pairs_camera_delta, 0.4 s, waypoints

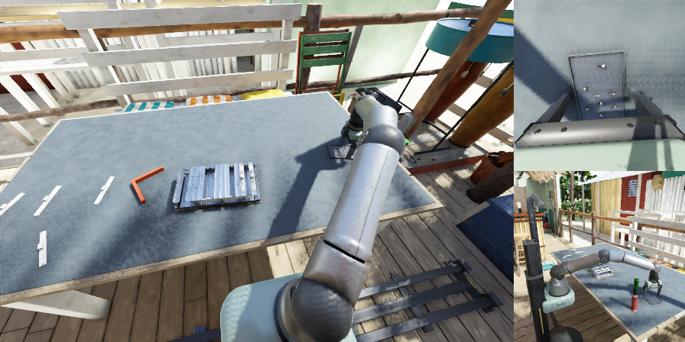R 422 -108 912, -1 67 75, -8 74 -66, 110. Base. Camera 630, 0 -67 -74

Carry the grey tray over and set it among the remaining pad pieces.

position x=+0 y=+8 z=+9 | base forward=+0 left=+0 turn_left=+0.0
